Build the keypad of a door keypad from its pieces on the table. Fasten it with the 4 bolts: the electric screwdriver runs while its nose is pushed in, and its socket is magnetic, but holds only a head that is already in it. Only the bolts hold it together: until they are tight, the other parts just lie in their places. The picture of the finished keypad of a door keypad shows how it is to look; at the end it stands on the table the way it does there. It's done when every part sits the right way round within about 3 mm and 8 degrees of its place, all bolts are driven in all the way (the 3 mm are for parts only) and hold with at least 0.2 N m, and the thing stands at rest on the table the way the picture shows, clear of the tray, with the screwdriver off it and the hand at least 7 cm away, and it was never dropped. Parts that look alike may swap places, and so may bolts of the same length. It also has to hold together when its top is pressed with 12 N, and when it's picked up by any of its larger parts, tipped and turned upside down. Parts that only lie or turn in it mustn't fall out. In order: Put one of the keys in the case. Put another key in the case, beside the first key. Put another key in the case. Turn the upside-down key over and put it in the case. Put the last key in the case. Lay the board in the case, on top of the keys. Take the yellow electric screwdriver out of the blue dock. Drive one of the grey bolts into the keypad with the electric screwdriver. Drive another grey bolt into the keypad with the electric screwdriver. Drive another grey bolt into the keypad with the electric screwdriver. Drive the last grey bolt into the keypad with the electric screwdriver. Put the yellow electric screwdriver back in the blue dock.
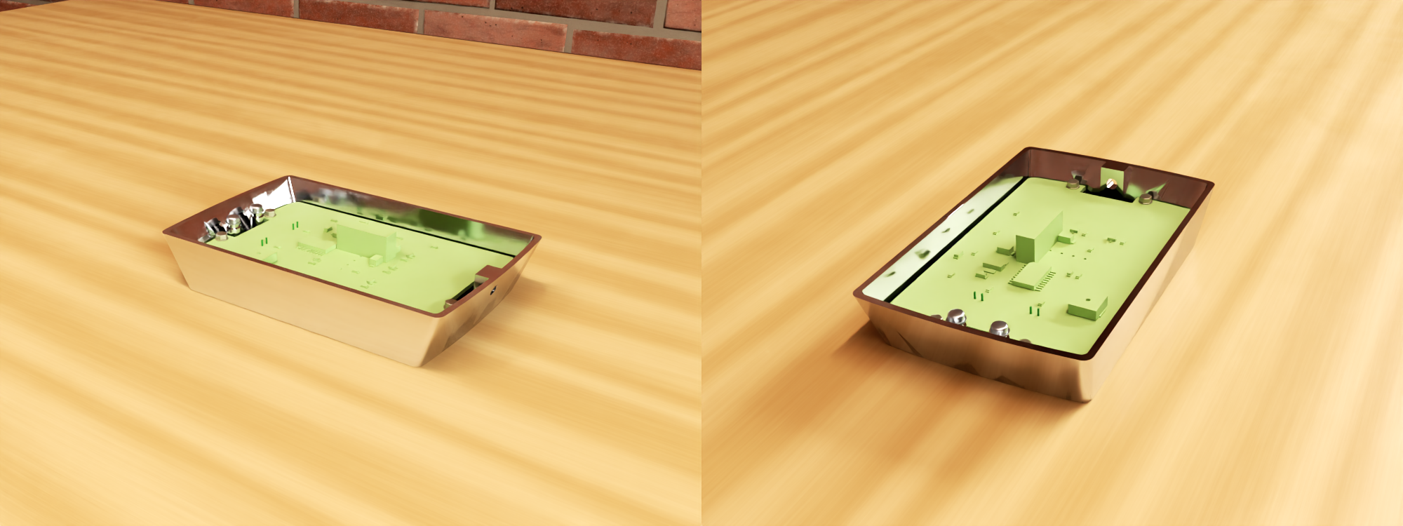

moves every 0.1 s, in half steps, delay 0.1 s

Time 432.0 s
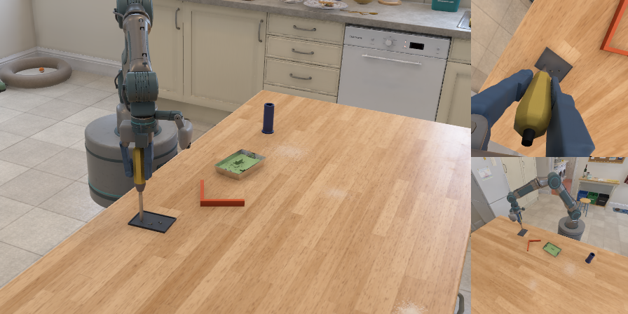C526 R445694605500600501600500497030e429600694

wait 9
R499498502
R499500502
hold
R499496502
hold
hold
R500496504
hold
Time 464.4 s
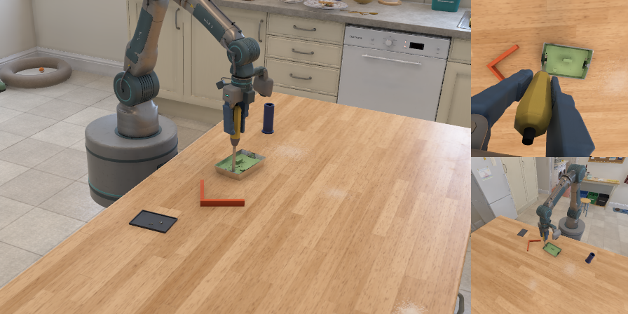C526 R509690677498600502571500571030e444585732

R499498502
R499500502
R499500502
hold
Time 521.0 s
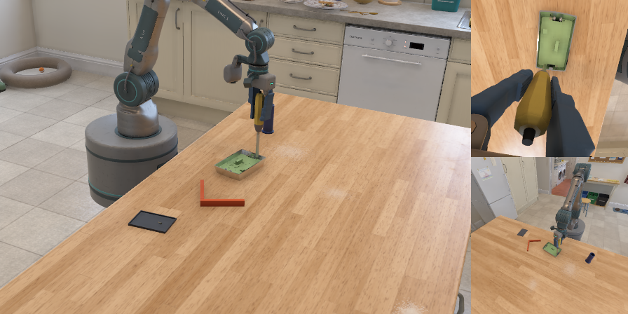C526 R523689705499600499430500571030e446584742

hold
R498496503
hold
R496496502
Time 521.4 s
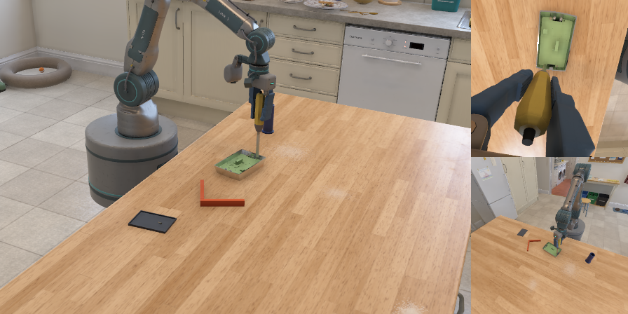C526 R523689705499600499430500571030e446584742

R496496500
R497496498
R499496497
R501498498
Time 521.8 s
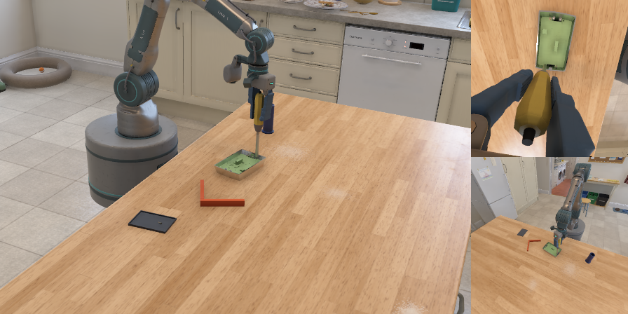C526 R523689705499600499430500571030e445584742

hold
R502498501
R501498503
R500498504
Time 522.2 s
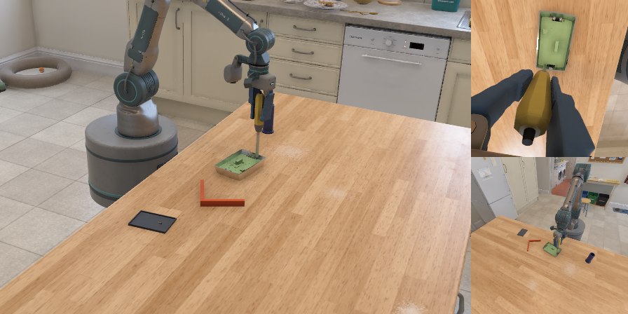C526 R523689705499600499430500571030e446584741

R495496504
R494494501
R496496500
R498498496
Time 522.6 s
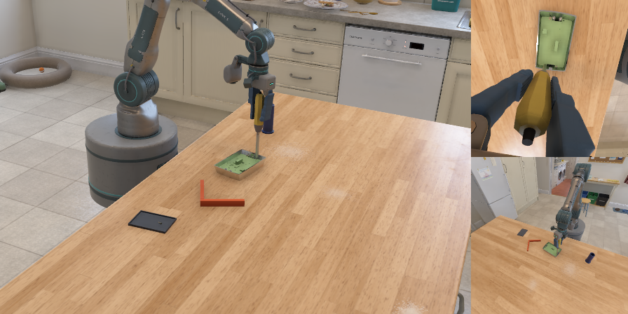C526 R523689705499600499430500571030e445584742

hold
R500496500
hold
hold
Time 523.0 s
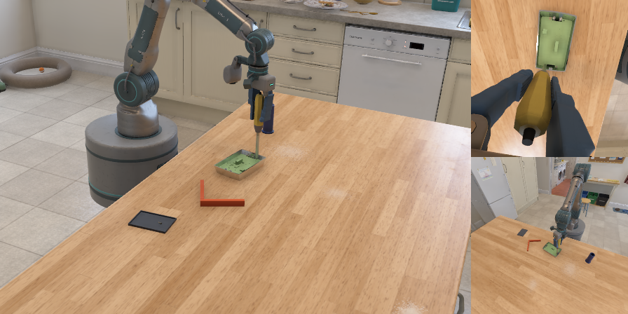C526 R523690705499600500430500571030e446584741

R499496502
hold
hold
hold
hold
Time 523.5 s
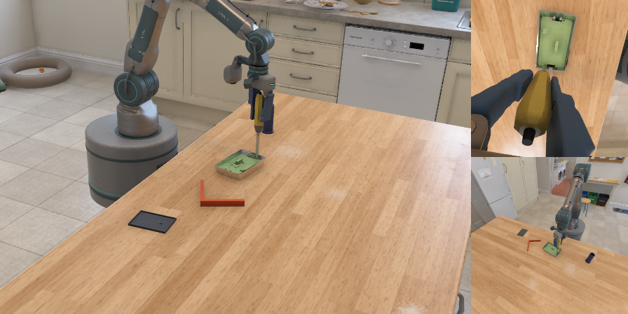C526 R523690705499600499430500571030e446584742

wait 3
R498498499
R498500499
hold
R499500502
hold
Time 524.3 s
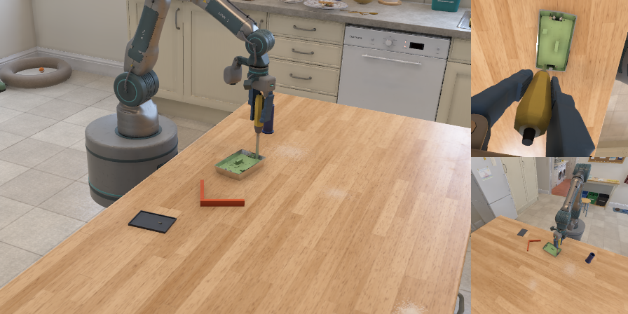C526 R523690705499600499430500571030e446584741

R497496501
hold
hold
hold
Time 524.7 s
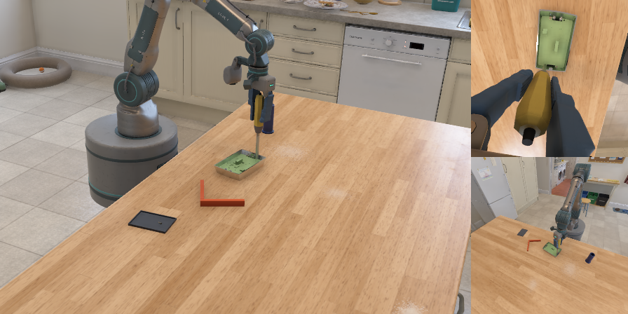C526 R523690705499600499430500571030e446584741

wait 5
R500496500
R500500500
R499504502
R497508501
hold
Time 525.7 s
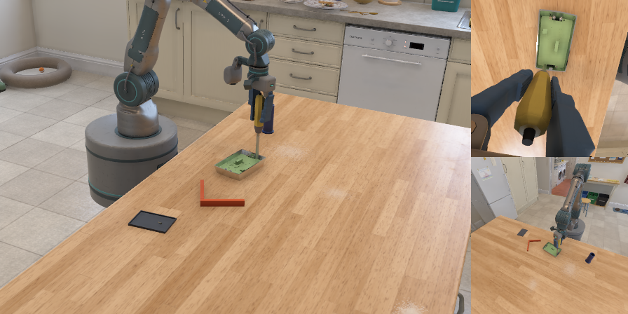C526 R523691705499600499430500571030e446584741

R498502499
R500502500
R499504502
R499506502
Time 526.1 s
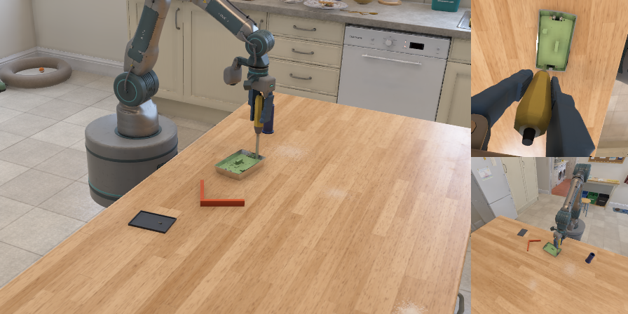C526 R523691705499600499430500571030e447584741

hold
R498504499
hold
hold
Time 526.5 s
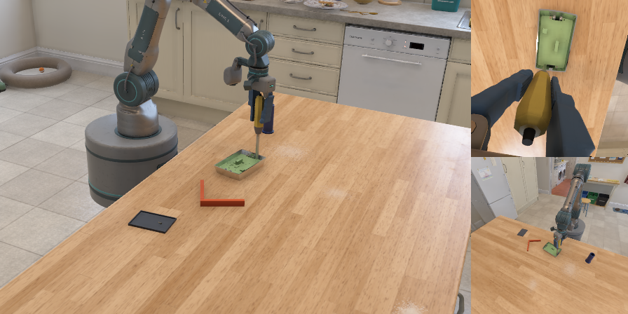C526 R523691705499600499430500571030e447584741

hold
R497506501
hold
hold
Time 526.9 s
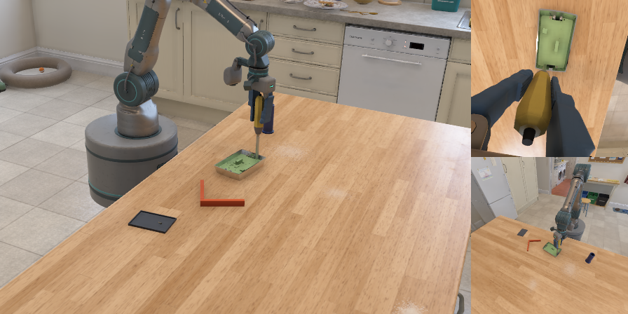C526 R523691705499600499430500571030e447584741

hold
hold
hold
hold
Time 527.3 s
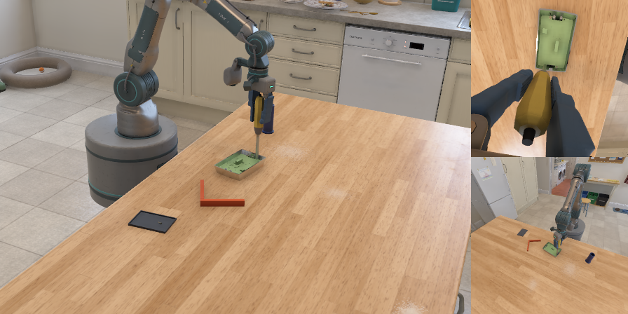C526 R523692705499600499430500571030e447584741

hold
R500504500
hold
R499506502
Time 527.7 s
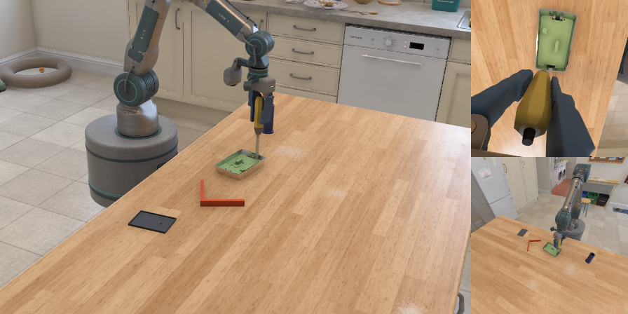C526 R523692705499600499430500571030e447584741

R497504501
R497504501
hold
hold
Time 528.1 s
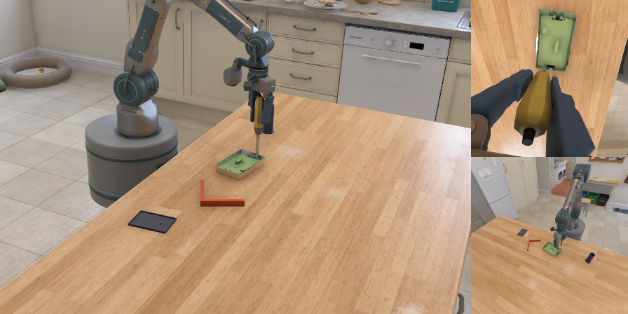C526 R523692705499600499430500571030e447584741

hold
R499506502
hold
hold
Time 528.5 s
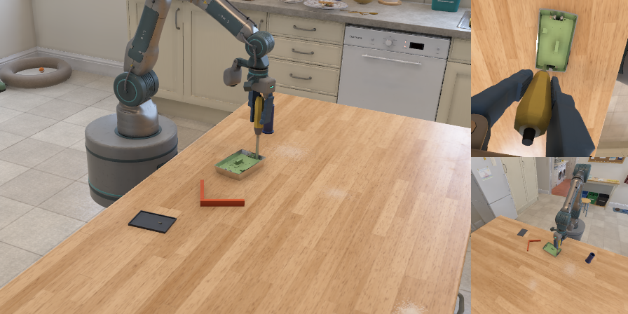C526 R523692705499600499429500571030e447584741

R498504499
hold
hold
hold
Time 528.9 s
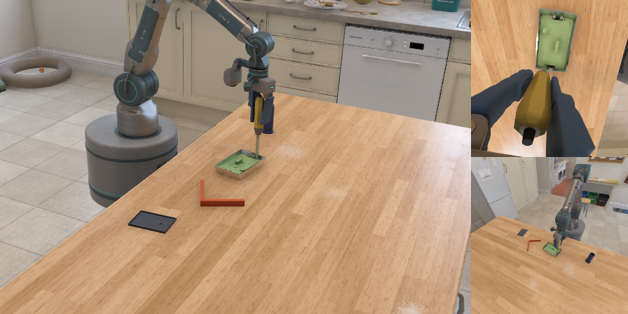C526 R523692705499600499430500571030e447585741

hold
hold
hold
hold
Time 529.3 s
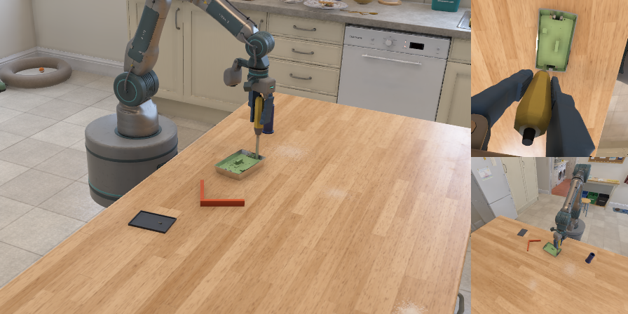C526 R523692705499600499430500571030e447585741

R497506501
hold
hold
hold
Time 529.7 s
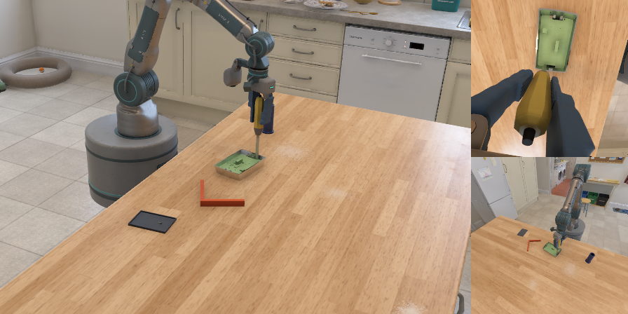C526 R523692705499600499430500571030e447584741

hold
hold
hold
hold
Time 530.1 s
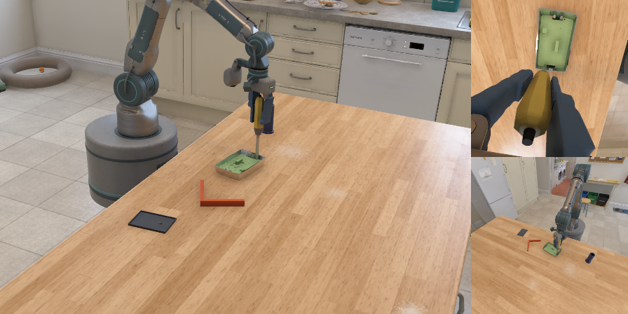C526 R523692705499600499430500571030e447584741

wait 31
R499502502
hold
R495500497502500497500
R486500492506500490500
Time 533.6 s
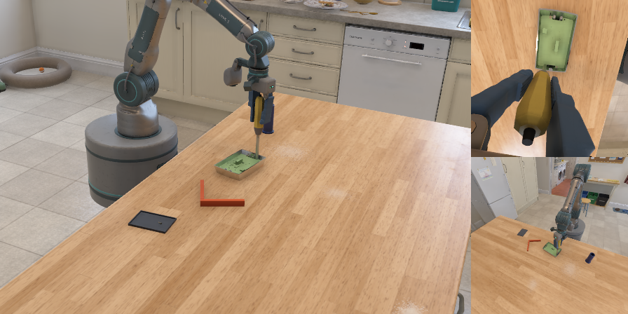C526 R523692705499600499430500571030e447584741

R478502486512500481500
R473504483514500478500
R471506482515502479500
R471508482515502479500
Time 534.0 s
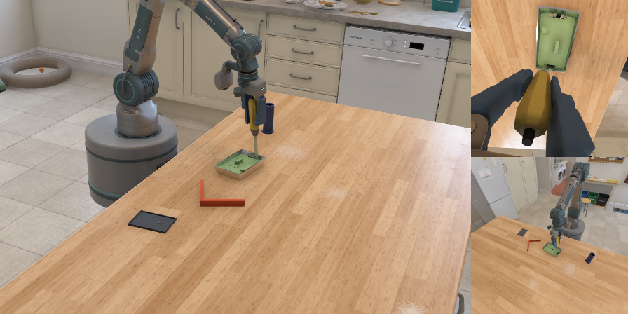C526 R519692701512599509430502571030e441583740

R473508483514502481500
R478506486511500486500
R486504492505500492500
R492500497
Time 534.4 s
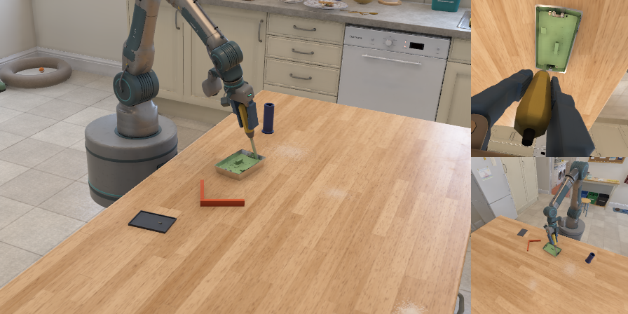C526 R514693698526594520430504571030e437582738

R499492502
R506480506493500507500
R510466511490500513500
R516460517488500516500
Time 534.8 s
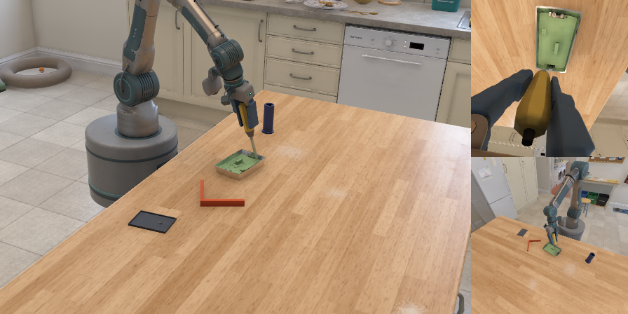C526 R515691698523596518430504571030e436582739

R513464513489502514500
R503474499493504507500
R487484480498508503500
R470490458502514504500
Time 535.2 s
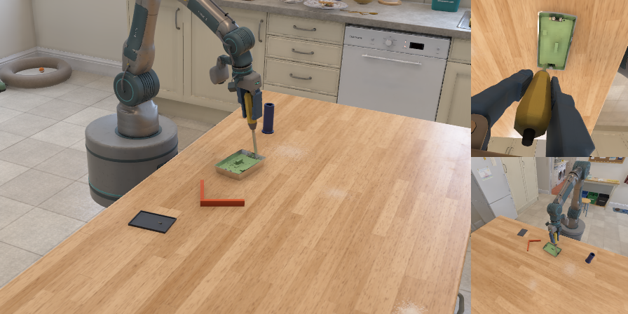C526 R517685699515598511431503573030e436582742

R459490437501522506500
R452492425501526506500
R448496421500528507500
R448496418499528509500
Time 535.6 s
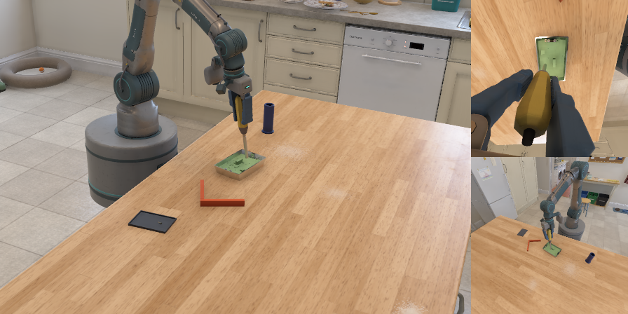C526 R508684686514598511444499583030e436582739

R449494419497528508500
R449494419499528506500
R448496421499528506500
R450496422499528506500
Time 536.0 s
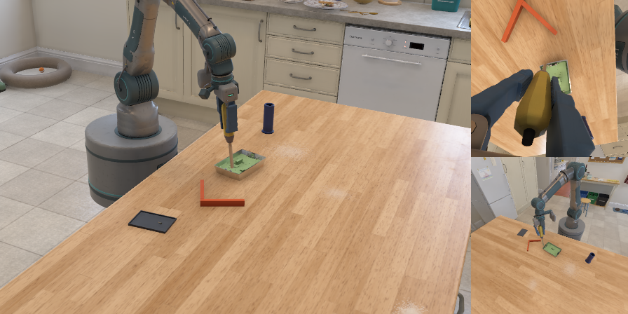C526 R498684669510599509462496592030e436583732

R452494423497528508500
R453492421497528508500
R452492418497528508500
R448492418497528505500
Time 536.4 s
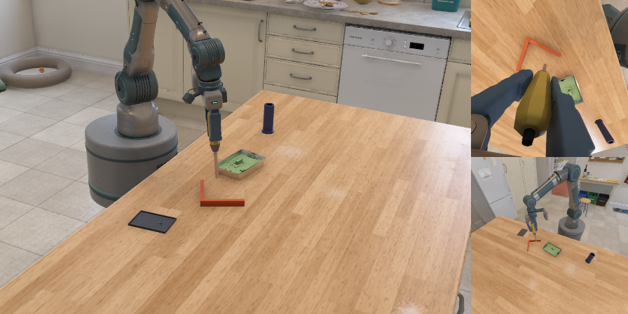C526 R489684652507600506481495598030e437586724

R448494418497528505500
R448496418497528505500
R448496418496528507500
R448498418496528507500
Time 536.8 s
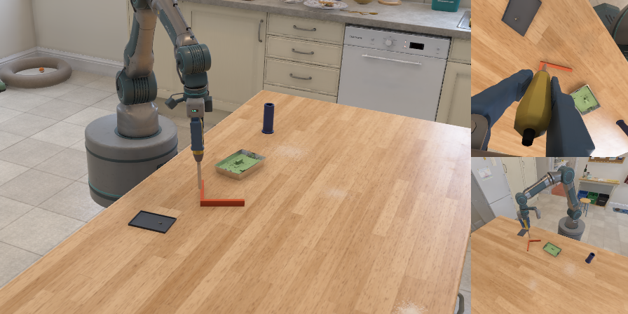C526 R478683634504600504502495600030e437589714

R449498419497528505500
R449500419497528505500
R453500421495528504500
R457502426494526506500
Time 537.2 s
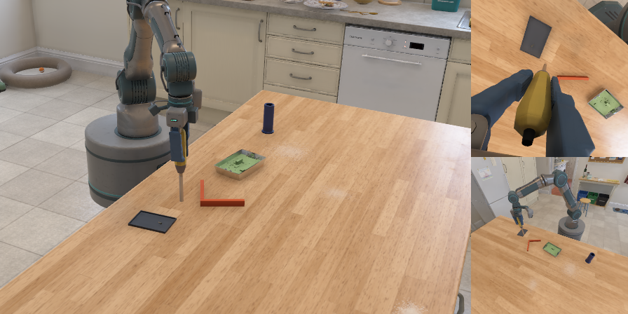C526 R468684616501600503522497597030e436595703

R464506437495522504500
R474516458496514502500
R485522479497508501500
R494518494
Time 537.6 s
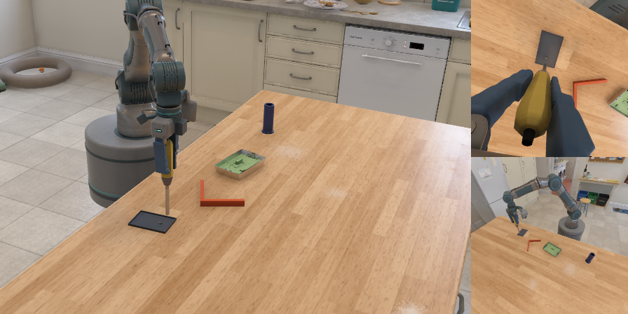C526 R461687604499600501535500594030e436601694

R499510502
hold
hold
hold
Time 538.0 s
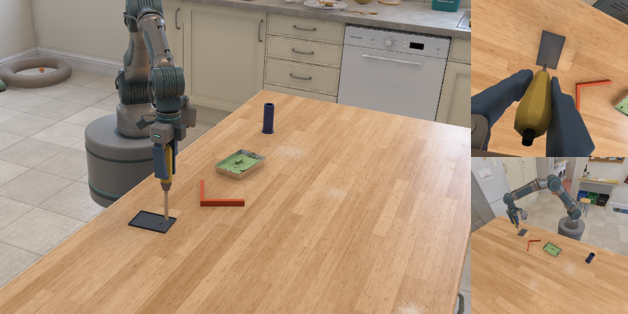C526 R461690604499600500536500593030e436602693

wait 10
R499496502499500502500
hold
hold
R498494503
hold
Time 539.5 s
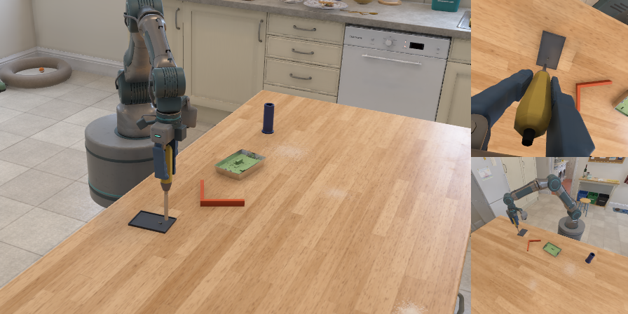C526 R461690604498600500536500593030e436602692

hold
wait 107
R494498506500506500500
R488502509498512499500
R481508512499516497500
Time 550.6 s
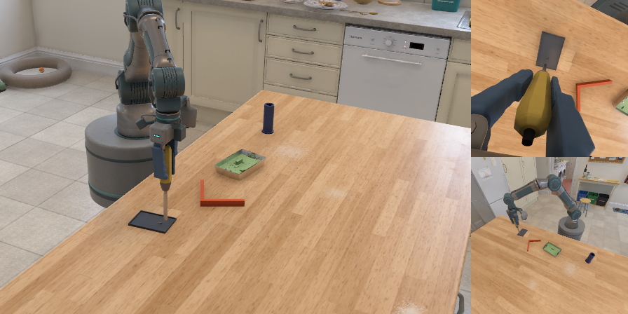C526 R460690604498600500539500592030e436602693

R478512512499516497500
R486514508500512500500
R495508504
hold
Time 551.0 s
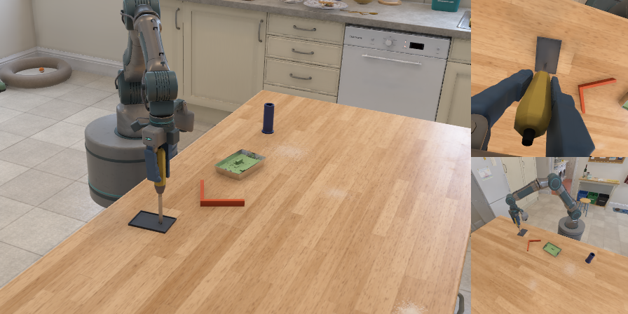C526 R457694606499600500548500588030e434601694

hold
R498496503
hold
hold
hold
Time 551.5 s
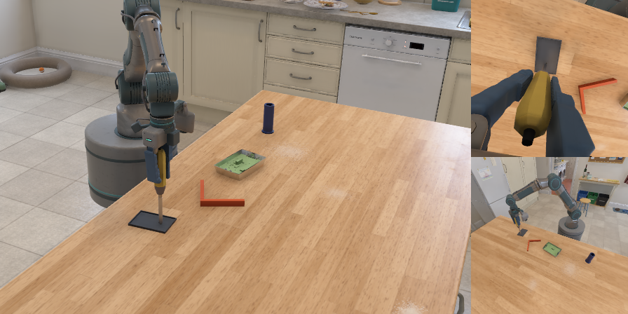C526 R457694606499600500547500588030e434601694

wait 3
R499498502
R499498502498500499500
R499500502
R499496502500500500500
hold
hold
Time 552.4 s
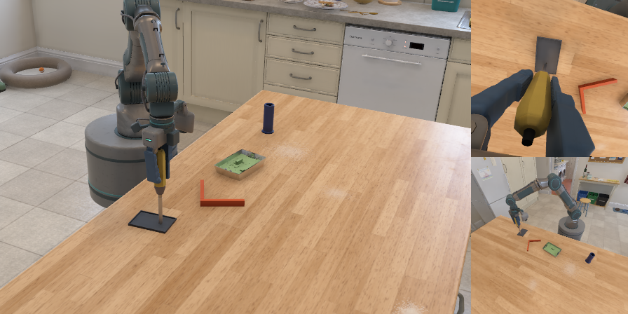C526 R457694605499600500547500588030e434601693

hold
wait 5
R499496502498500499500
R498498503
hold
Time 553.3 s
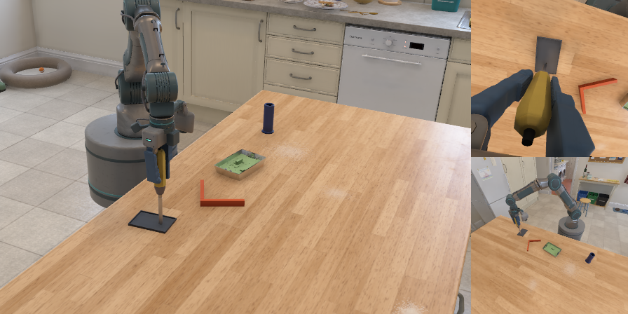C526 R457694605500600500547500588030e434601693

hold
R496498502500496500500
R487498506500480500500
R478498510500464500500
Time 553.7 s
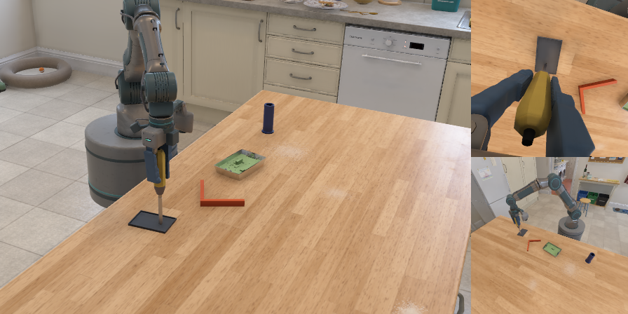C526 R457694606500600500545500589030e433601694

R474498512499456502500
R475498510501454503500
R476498509501456503500
R474498507502456501500
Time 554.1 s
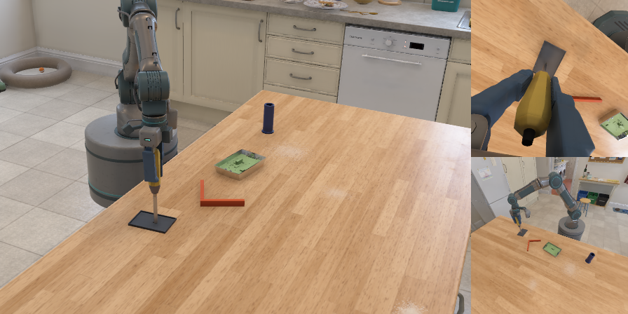C526 R452694607500600500515500599030e431599695

R472498506500456500500
R472498506500456500500
R475498506499456502500
R475498506499456502500
